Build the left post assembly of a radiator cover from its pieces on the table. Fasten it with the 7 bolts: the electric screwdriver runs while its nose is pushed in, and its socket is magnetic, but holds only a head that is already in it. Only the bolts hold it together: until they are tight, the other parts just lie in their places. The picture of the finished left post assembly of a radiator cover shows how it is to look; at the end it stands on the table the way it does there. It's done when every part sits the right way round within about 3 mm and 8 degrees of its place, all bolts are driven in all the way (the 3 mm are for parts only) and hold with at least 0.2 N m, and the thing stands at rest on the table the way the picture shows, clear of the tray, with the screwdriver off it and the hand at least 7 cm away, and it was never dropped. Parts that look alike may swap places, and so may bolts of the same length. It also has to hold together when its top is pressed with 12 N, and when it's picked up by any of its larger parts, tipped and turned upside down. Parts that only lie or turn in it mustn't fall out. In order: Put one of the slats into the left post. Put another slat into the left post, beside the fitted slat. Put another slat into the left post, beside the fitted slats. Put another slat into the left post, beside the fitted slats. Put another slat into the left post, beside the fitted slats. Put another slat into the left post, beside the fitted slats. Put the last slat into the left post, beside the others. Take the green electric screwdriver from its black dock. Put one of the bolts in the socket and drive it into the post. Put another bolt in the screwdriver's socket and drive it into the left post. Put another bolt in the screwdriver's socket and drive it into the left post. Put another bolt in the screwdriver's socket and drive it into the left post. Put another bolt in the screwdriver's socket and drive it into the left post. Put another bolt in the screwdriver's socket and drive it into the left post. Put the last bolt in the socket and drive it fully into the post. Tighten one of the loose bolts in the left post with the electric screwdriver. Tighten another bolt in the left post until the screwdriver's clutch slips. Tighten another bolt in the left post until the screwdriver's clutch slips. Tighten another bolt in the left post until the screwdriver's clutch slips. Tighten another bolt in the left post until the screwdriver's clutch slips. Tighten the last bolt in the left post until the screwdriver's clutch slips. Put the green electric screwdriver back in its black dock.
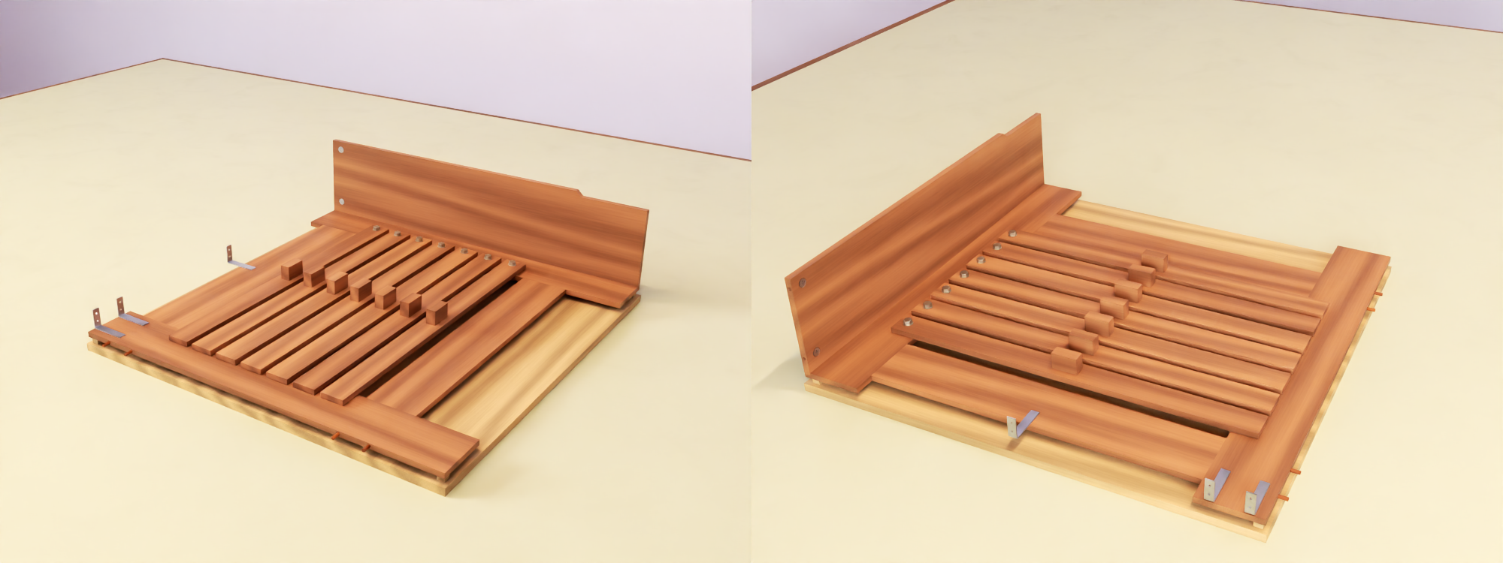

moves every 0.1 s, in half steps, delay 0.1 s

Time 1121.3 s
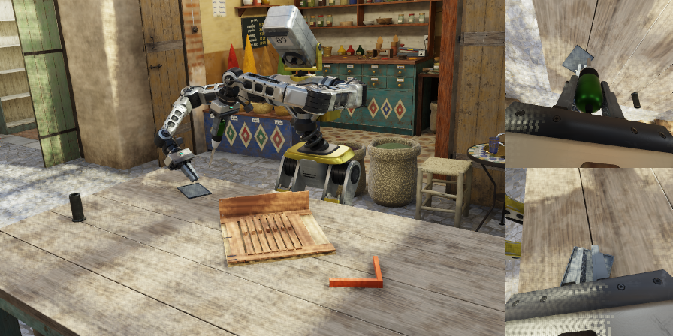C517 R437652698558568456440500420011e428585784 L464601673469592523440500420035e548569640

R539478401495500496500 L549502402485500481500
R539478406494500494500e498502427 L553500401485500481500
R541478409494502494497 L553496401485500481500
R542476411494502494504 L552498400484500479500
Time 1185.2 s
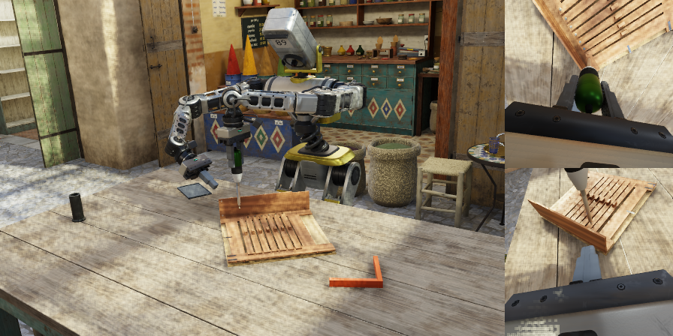C517 R461640643567555450440501420000e431588741 L480619628500600500440499420035e551572637

R523496452496502498500 L502534499
R515508469 L498516501
R510522479
R507526488 L500498500
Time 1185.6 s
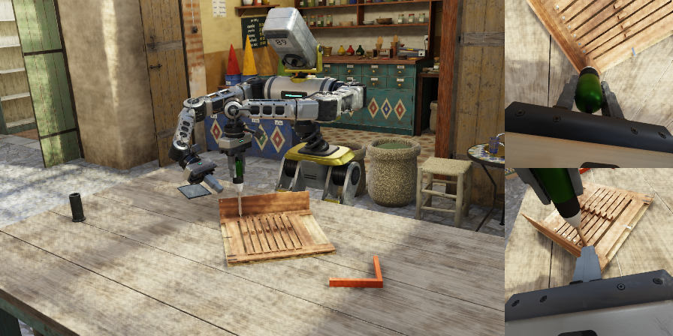C517 R466641633567553449439500420000e437589730 L480625628499600499440499420035e552576637

R505526497
R502520499
R502512499
hold
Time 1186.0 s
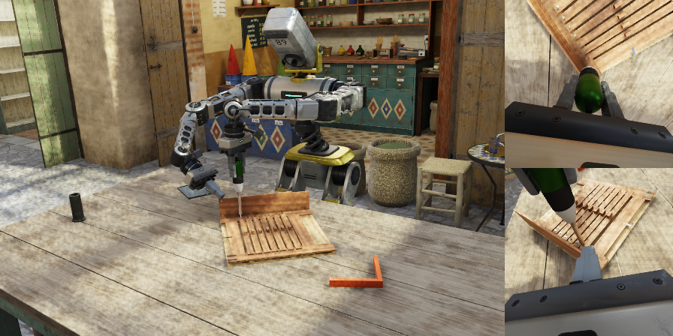C517 R467645632567553448439500421000e439592728 L480625628499600499440499420035e552576637

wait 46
L500500500
L500502500
L500504500
L500504500
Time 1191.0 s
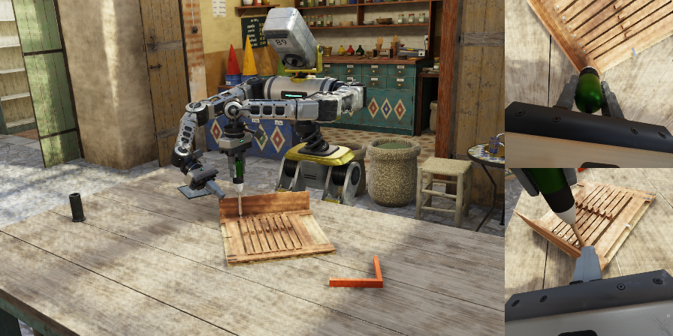C517 R467645632568552448439500421000e439593728 L480625628499600499440499420035e552576636

L502502499
L502502499
hold
L503502501
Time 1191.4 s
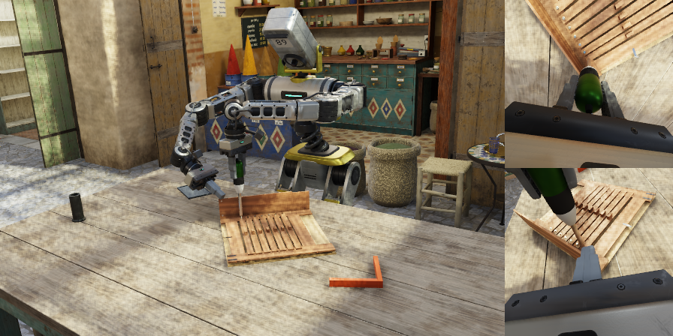C517 R467645632567552448439500421000e439593728 L481626628499600499440499420035e553577636

hold
L499502503
hold
L496500500
